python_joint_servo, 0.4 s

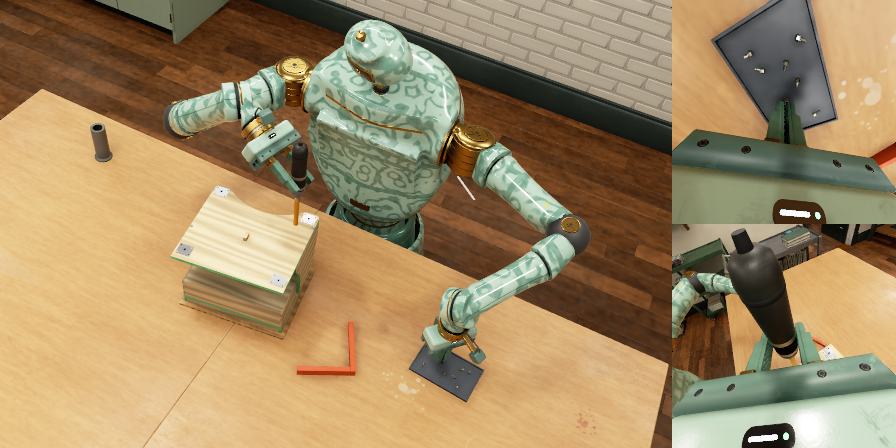R joints 104 31 -46 106 -105 81 -21, 524 -7 402, 24 86 -45, 96 -27 0, 31. L joints 113 67 -111 104 -116 90 57, 505 372 15, -2 -2 -100, 74 -68 0, 3. Torso joints 177. Camera 1436 442 1442, -61 -24 -75, -45 89 8
right.servo_j([1.814, 0.547, -0.802, 1.845, -1.834, 1.421, -0.362])
right.gripper.move(0.031)
left.servo_j([1.970, 1.173, -1.931, 1.816, -2.019, 1.566, 0.998])
left.gripper.move(0.003)
torso.move(0.177)

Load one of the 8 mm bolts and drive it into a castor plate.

right.servo_j([1.815, 0.548, -0.800, 1.845, -1.833, 1.421, -0.362])
right.gripper.move(0.022)
left.servo_j([1.971, 1.175, -1.931, 1.818, -2.019, 1.568, 0.997])
left.gripper.move(0.000)
